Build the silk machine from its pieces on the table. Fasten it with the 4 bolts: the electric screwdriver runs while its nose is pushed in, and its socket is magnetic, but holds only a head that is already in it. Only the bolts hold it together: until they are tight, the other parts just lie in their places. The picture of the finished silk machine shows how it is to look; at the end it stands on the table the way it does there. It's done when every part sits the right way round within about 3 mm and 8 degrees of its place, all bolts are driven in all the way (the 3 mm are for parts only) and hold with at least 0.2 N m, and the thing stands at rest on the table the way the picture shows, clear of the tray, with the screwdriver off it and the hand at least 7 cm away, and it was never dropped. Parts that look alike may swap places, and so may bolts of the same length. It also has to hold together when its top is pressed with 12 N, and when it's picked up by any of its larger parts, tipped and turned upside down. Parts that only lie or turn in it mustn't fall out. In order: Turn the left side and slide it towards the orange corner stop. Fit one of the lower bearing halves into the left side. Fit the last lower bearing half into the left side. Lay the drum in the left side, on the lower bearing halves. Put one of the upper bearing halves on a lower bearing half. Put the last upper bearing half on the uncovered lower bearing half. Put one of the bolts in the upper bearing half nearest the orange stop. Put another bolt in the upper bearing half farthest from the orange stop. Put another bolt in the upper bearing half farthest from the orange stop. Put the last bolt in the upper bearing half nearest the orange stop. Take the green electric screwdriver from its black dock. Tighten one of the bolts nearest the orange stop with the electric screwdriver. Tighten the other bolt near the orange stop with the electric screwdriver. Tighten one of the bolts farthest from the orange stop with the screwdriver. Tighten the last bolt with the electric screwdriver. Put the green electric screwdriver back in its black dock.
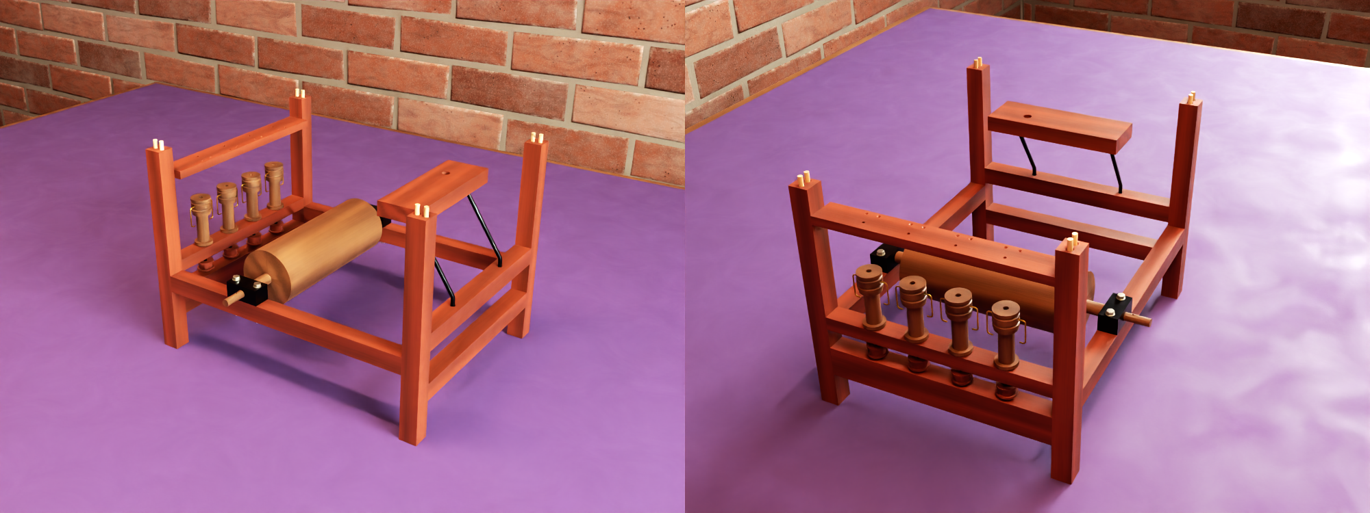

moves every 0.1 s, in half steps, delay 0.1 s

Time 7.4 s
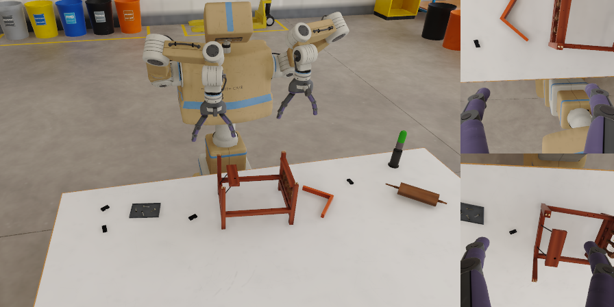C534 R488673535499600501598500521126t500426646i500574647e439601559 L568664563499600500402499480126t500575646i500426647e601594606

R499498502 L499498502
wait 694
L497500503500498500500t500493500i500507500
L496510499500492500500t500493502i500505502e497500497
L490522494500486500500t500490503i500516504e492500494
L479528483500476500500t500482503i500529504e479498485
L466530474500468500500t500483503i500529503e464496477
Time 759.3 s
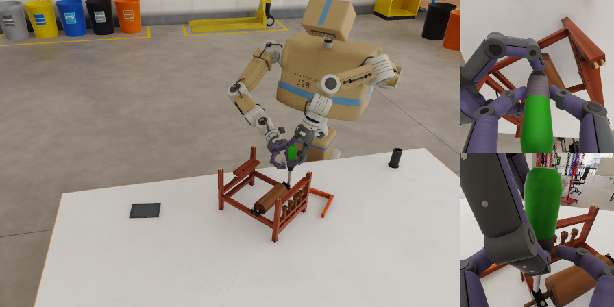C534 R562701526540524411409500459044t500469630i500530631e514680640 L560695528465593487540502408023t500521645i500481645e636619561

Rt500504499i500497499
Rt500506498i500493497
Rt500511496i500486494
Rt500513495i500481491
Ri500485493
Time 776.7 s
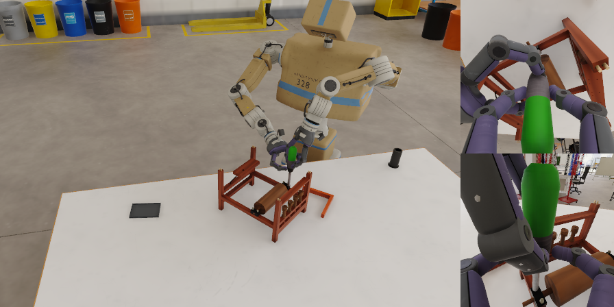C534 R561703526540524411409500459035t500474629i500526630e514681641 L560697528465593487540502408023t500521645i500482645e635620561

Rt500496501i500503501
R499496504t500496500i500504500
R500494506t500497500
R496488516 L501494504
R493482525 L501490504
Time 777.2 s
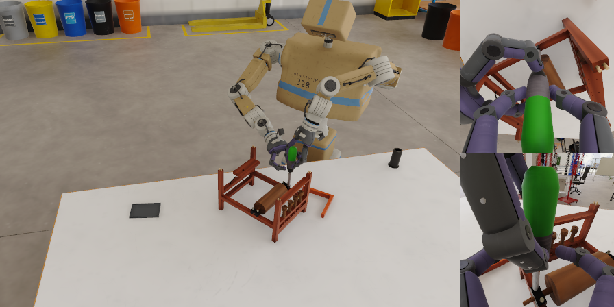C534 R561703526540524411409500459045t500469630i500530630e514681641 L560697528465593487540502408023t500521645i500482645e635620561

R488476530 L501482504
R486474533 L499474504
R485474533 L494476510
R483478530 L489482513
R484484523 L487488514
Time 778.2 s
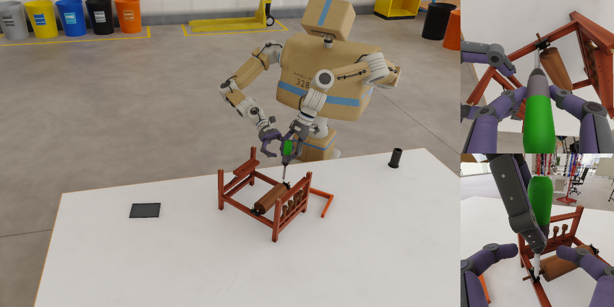C534 R553696538540524411409500459045t500469630i500531630e503681651 L555692532465593487540503408023t500521645i500482645e632618564

hold
hold
hold
hold
hold
hold
hold
Lt500477490
hold
hold
hold
hold
hold
hold
hold
Li500532484
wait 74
Li500531485
hold
hold
hold
hold
hold
hold
hold
hold
hold
hold
hold
hold
hold
hold
hold
hold
hold
hold
hold
hold
hold
hold
hold
hold
hold
R501500504 L503498503
R501504504 L503502503497500497500
R501508502 L503504503495500497500
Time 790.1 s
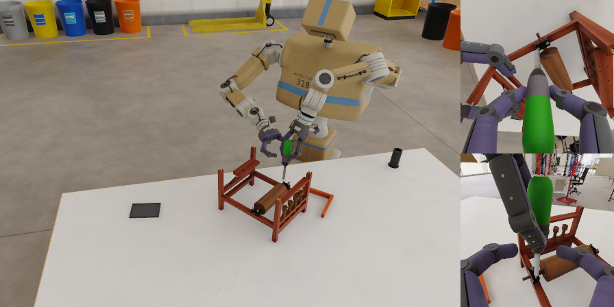C534 R553696538540524411409500459045t500469630i500531630e503681651 L555692532465593487540503408023t500521645i500481645e632618564

R501510502 L501504504
R502508501 L503502503
R502504501
hold
hold
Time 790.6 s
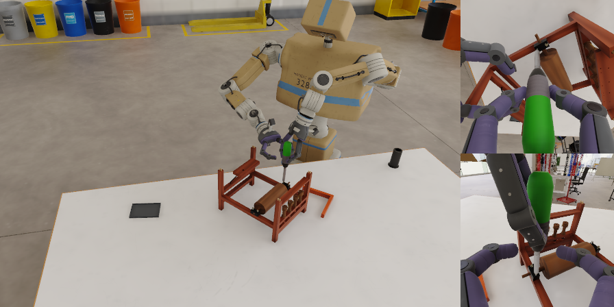C534 R553699538540524411409500459045t500469630i500531630e503682652 L555694532466593485540500408023t500521645i500481645e631618564

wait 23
L502498501
L504500501
L505500503501500498500
hold
L503498503500500500500
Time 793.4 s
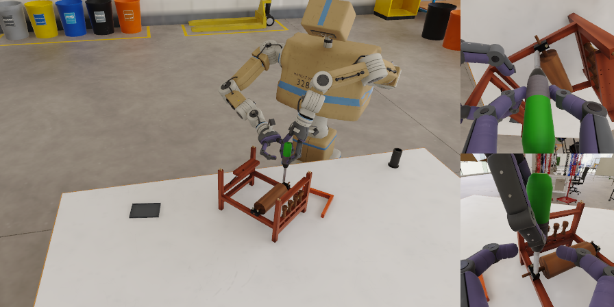C534 R553699538540524411409500459045t500469630i500531630e503682652 L555694532467593486540500408023t500521645i500481645e631619565

L503500503
L502502501
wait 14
Lt500477489
hold
hold
hold
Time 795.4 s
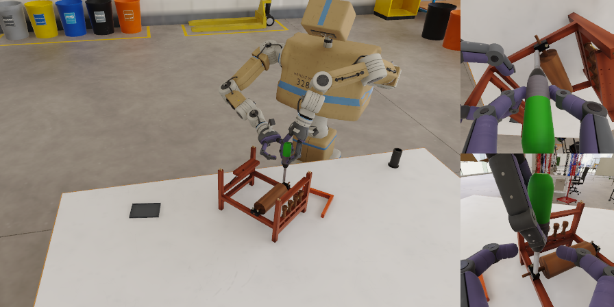C534 R553699538540524411409500459045t500469630i500531630e504682652 L555695532467593486540500408023t500520645i500481645e630619565

hold
hold
hold
Lt500478490
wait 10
R502498499
R506500486
R513502473
R518504468e524492468
R517506470 L505500503
R509502479
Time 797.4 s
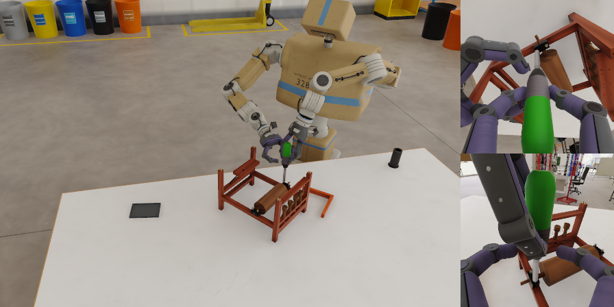C534 R555700533540524412409500459045t500469630i500531630e507682647 L555695532467593486540500408023t500520645i500481645e630619565

R506500490
hold
hold
Rt500503500i500496500
hold
Rt500503500
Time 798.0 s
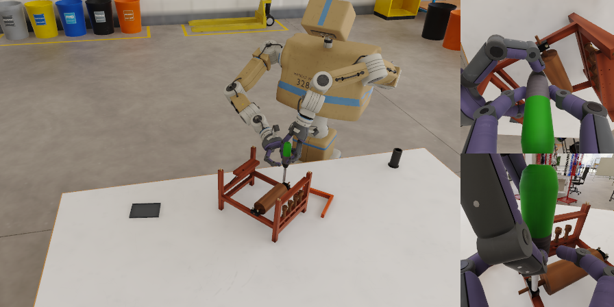C534 R557701529540524411409500459043t500470630i500529630e510681644 L555695532467593486540500408023t500520645i500481645e631619564

Rt500504499i500498499
Rt500506498i500494498
Rt500510497i500487495
Rt500513495i500481491
hold
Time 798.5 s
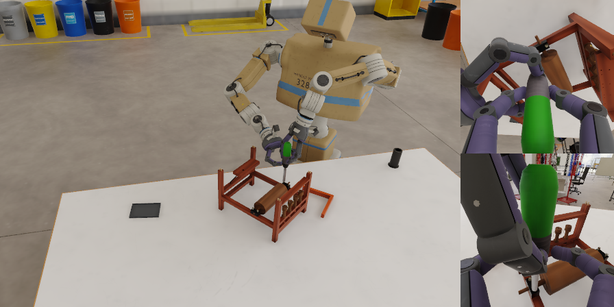C534 R557701529540524411409500459029t500477629i500522628e510681644 L555695532467593486540500408023t500520645i500481645e631619564

Rt500510497i500489496
Rt500512495i500485494
Rt500512494i500483493
Rt500514493i500481491
Rt500515493i500480491
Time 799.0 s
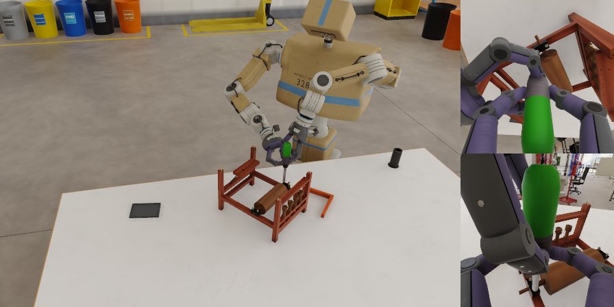C534 R557701530540524411409500459024t500480629i500520628e510681644 L555695532466593486540500408023t500520645i500481645e631619564

hold
hold
Ri500480490 L503502503
hold
hold
hold
hold
hold
hold
hold
hold
hold
hold
hold
hold
Li500532484
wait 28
Lt500486495i500520492
Lt500498499i500504499
Lt500502500i500499500
Li500498500
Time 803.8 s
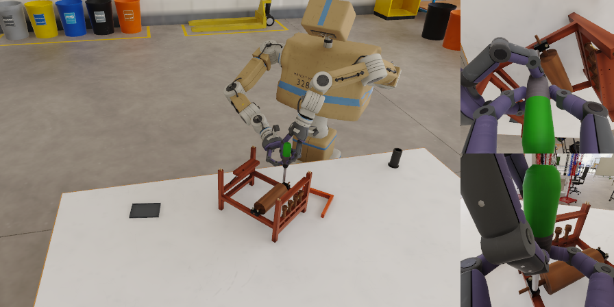C534 R557701530540524411409500459023t500480629i500520629e510681644 L555695532466593486540500408025t500522645i500480646e631619564

hold
Lt500502500i500497500
Ri500479489 Lt500505500i500494500
Rt500513493i500479488 Lt500506501i500494501
Lt500503501
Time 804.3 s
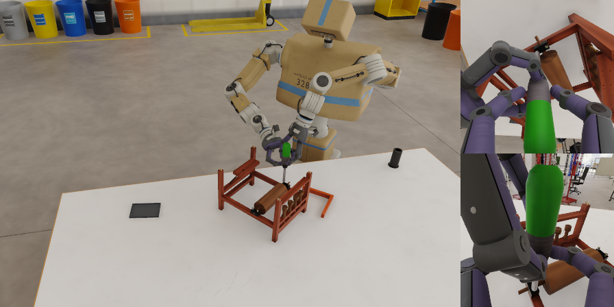C534 R556701529540524411409500459023t500481629i500521630e510681644 L555695532467593486540500408035t500527645i500475646e630619564

hold
L502496501499500502500
L505494503495500505500
L507492504495498505500
L505494503497498505500
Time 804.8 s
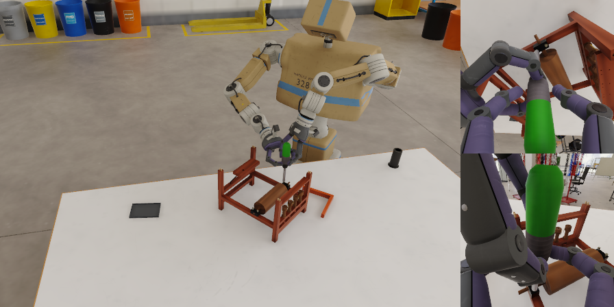C534 R557701529540524411409500459023t500481629i500521630e510681644 L556695532465592484540499408039t500529646i500473647e632619564

Rt500513494
hold
Lt500497500i500502500
Lt500497499i500505499
Lt500492498i500512497
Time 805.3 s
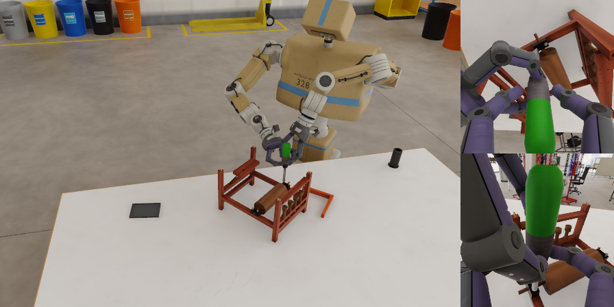C534 R557701529540524411409500459023t500481629i500521630e510681644 L556694532463592483541499409037t500527646i500473647e634618563

Lt500488497i500518495
hold
Ri500478487 Lt500488496i500517494
Lt500487496i500518494
Lt500480492i500528487
Lt500479491i500530486
Lt500477490i500532484
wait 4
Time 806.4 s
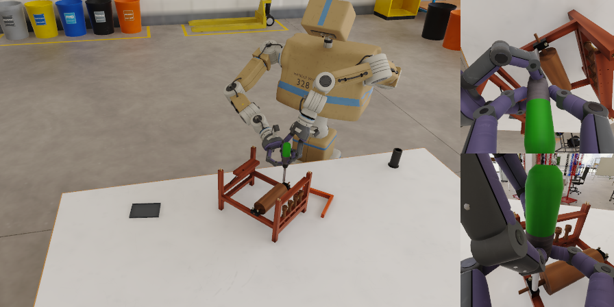C534 R557701529540524411409500459023t500481629i500521630e510681644 L556694532463592483541499409023t500521645i500481645e634618563

hold
hold
hold
hold
hold
hold
hold
Ri500478486
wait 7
Rt500512495
hold
hold
hold
hold
R502498501 L503498503
R502500501 L503500503
R502502501 L503502503i500531485
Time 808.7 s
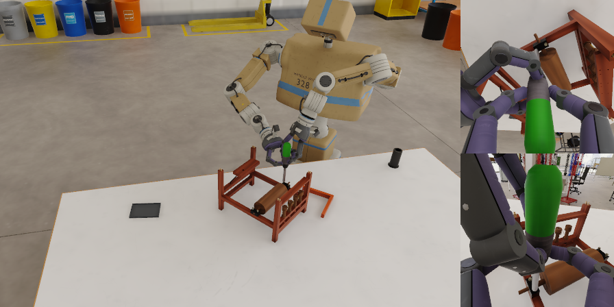C534 R557701529540524412409500459023t500481629i500520629e510681644 L556695532463592483541499409023t500521645i500481645e634618563

L501504502t500477490
R501502502 L501504502
R502502501 L503504503
R502502501 L503504503
hold
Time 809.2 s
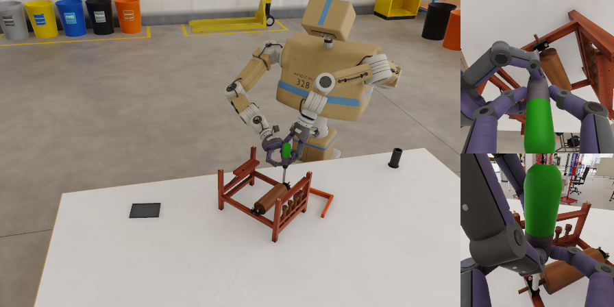C534 R557701529540524412409500459023t500481629i500520629e510682644 L556695532463591483541499409023t500521645i500481645e634619562

R501500502
hold
hold
hold
R501500504
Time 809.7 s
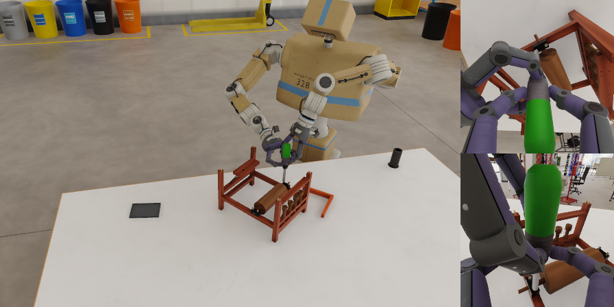C534 R557702529540524412409500459023t500481629i500520629e510682644 L556695532463591483541499409023t500521645i500481645e634619562

hold
hold
R502500501i500478486
hold
L504502501
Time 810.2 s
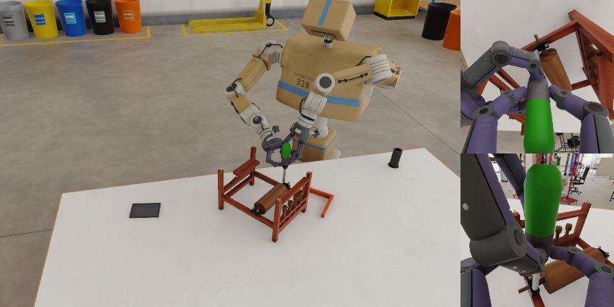C534 R557702530540524412409500459023t500481629i500520629e510682644 L556696532463591483541499409023t500521645i500481645e634619562

R501502502
hold
hold
hold
hold
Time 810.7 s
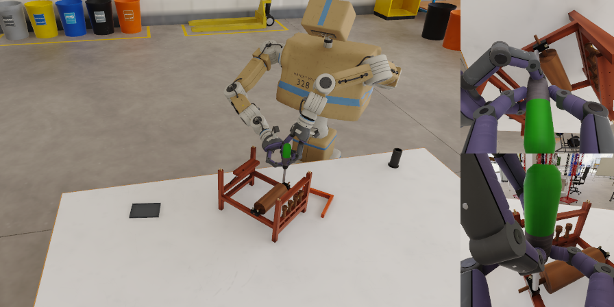C534 R557702530540524412409500459023t500480629i500520629e510682644 L556696532463591483541500409023t500521645i500481645e634619562

hold
R501500502 L501500502
hold
hold
hold
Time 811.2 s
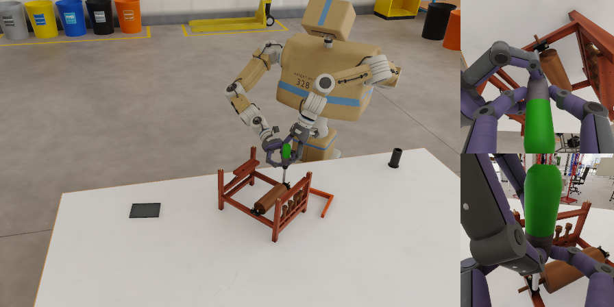C534 R557702529540524412409500459023t500481629i500520629e510682644 L556696532463592483541500409023t500521645i500481645e634619562

L503500503
hold
R501500504
hold
L502500501
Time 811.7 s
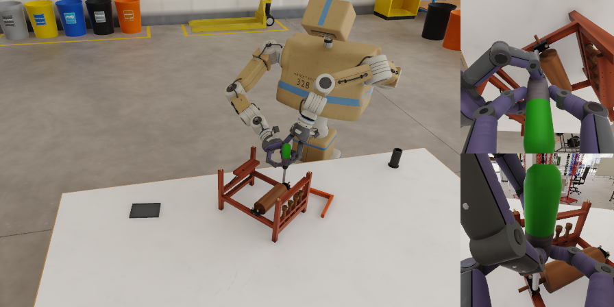C534 R557702530540524412409500459023t500481629i500520629e510682645 L556696532463591483541499409023t500521645i500481645e634619562

hold
R502500501 L502500501
hold
hold
Rt500512495 L501502502
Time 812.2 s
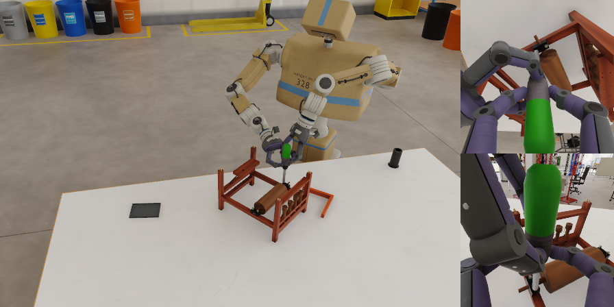C534 R557702530540524412409500459023t500481629i500520629e510682645 L556696532463591483541499409023t500521645i500481645e634619562

R501500502
L503500503
R502500501i500478485
hold
Ri500478486
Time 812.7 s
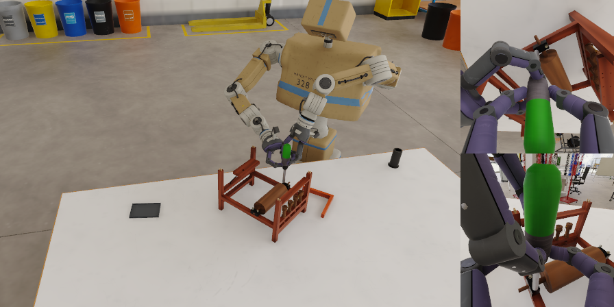C534 R557703530540524412409500459023t500480629i500520629e510682645 L556696532463591483541499409023t500521645i500481645e634619562

hold
hold
hold
L502500501
R501500504
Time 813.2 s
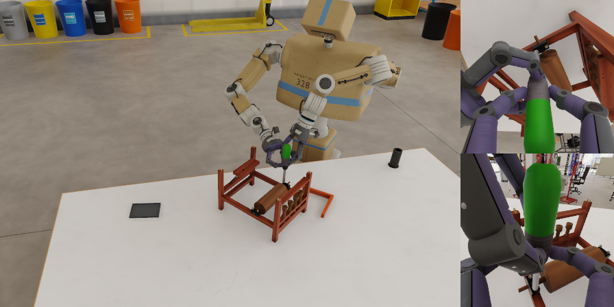C534 R557703530540524412409500459023t500480629i500520629e510682645 L556697532463591483541499409023t500521645i500481645e634619562

hold
R502500501 L501500504
hold
hold
L501500504
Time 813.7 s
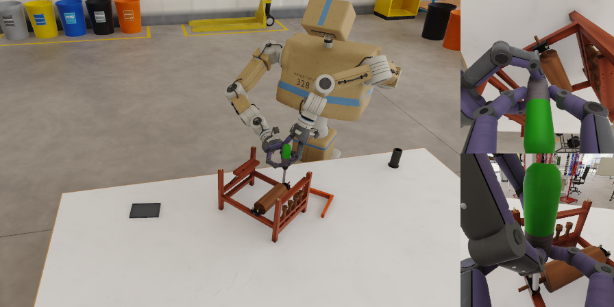C534 R557703530540524412409500459023t500480629i500520629e510682645 L556697532463591483541499409023t500521645i500481645e634619562

hold
hold
hold
L502500501
hold
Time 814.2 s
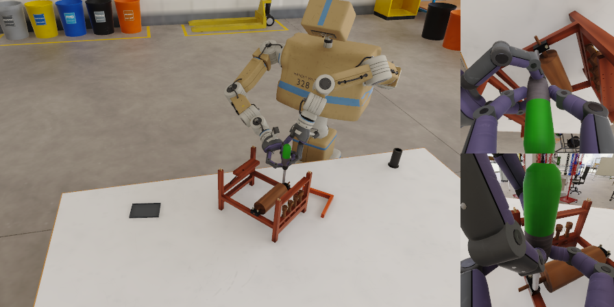C534 R557703530540524412409500459023t500480629i500520629e510682645 L556697532463591483541499409023t500521645i500481645e634620562

hold
L501502504
hold
R502498501
hold
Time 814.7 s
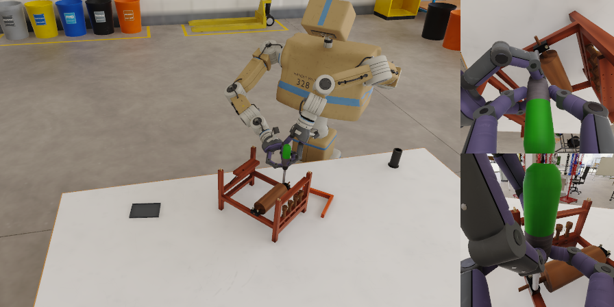C534 R557703530540524412409500459023t500480629i500520629e510682645 L556697532463591483541499409023t500521645i500481645e634620562

hold
hold
hold
hold
hold
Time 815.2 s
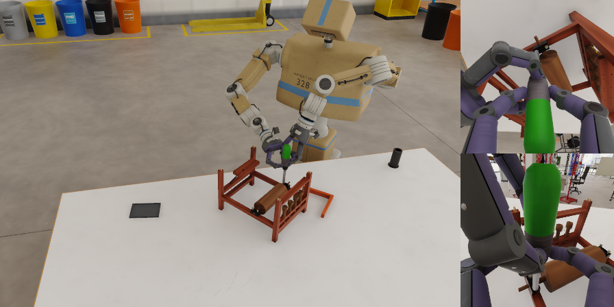C534 R557703530540524412409500459023t500480629i500520629e510682645 L556697532463591483541499409023t500521645i500481645e634620562

hold
hold
hold
hold
hold
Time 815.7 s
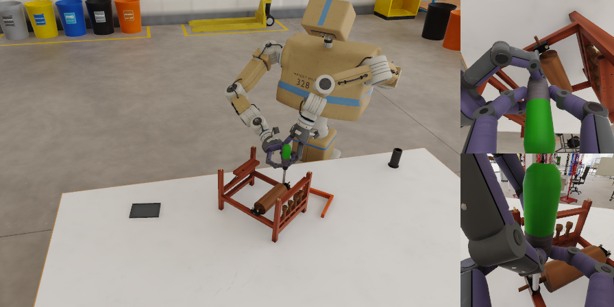C534 R557703530540524412409500459023t500480629i500520629e510682645 L556697532463591483541499409023t500521645i500481645e634620562

hold
hold
hold
hold
hold
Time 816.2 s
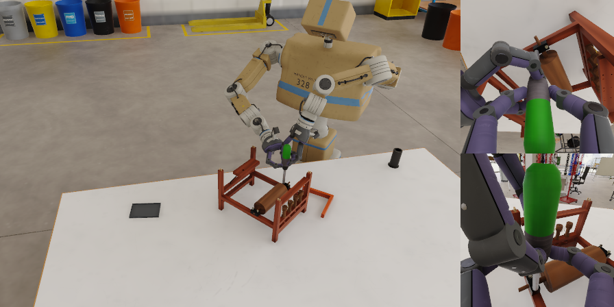C534 R557703530540524412409500459023t500480629i500520629e510682645 L556697532463591483541499409023t500521645i500481645e634620562

hold
hold
hold
hold
hold
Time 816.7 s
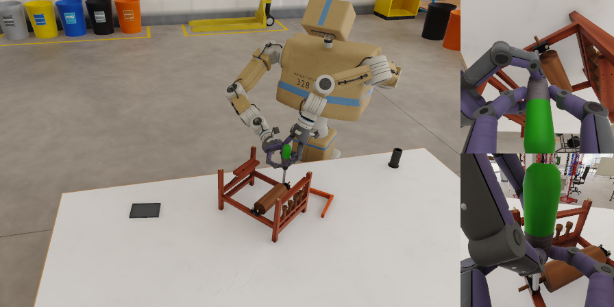C534 R557703530540524412409500459023t500480629i500520629e510682645 L556697532463591483541499409023t500521645i500481645e634620562

hold
hold
R502494501 L501496504
R501492502 L501492504
R501490502 L501492504
